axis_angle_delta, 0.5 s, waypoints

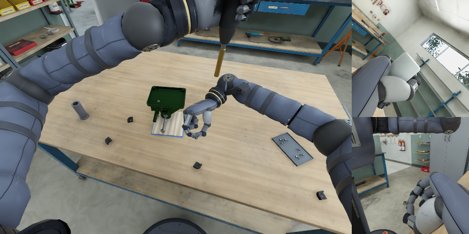R 390 -13 223, -76 7 -65, -23 90 37, 0, tips 18 38 106, 19 51 108, 7 45 62, -10 43 56, -22 42 51. L 454 -112 582, -26 -96 9, -95 24 -19, 0, tips 36 -65 102, 20 -35 73, 5 -33 73, -8 -28 70, -20 -28 68. Base. Head 7 50. Camera 127 9 637, 64 8 -77, 12 -99 0

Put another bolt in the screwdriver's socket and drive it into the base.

right position: 1.6 -1.4 2.1; rotation: -0.18 0.75 -0.64 21.6; gripper: 0.1; thumb: 0.2 1.4 -0.8; index: 0.3 -1.4 -1.1; middle: 0.0 0.0 0.0; ring: 0.0 0.0 0.0; little: 0.0 0.0 0.0
left position: 0.1 0.0 -1.0; rotation: 0.46 -0.35 0.82 1.2; thumb: -0.2 -0.9 -0.6; index: 0.1 -0.9 -2.3; middle: -0.1 -1.2 -1.8; ring: -0.2 -1.4 -2.0; little: -0.2 -1.1 -2.0
base: 0.0 0.0 0.0
